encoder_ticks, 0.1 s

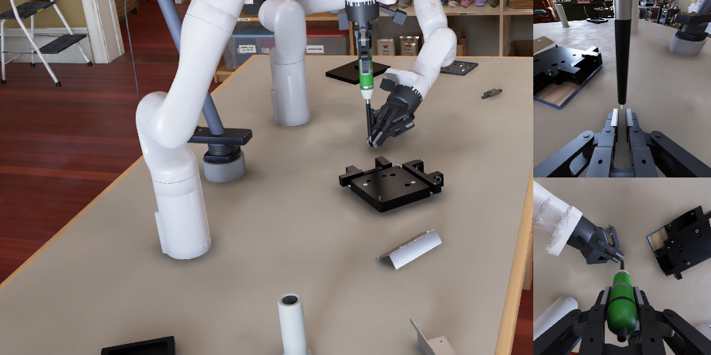R joints 55 37 -12 70 7 75 -53, 319 150 231, -1 -1 -100, 24 -97 0, 31. L joints -50 84 -57 113 15 45 110, 331 172 32, -37 -80 -46, -91 42 0, 10. Camera 810 -1582 851, -36 82 -44, 93 35 -12
2670,2465,1907,2843,2131,2898,1450,31,1475,2998,1397,3329,2220,2561,3298,10

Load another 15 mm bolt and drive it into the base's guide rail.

2672,2457,1906,2811,2128,2937,1452,0,1475,2998,1397,3329,2220,2562,3298,10
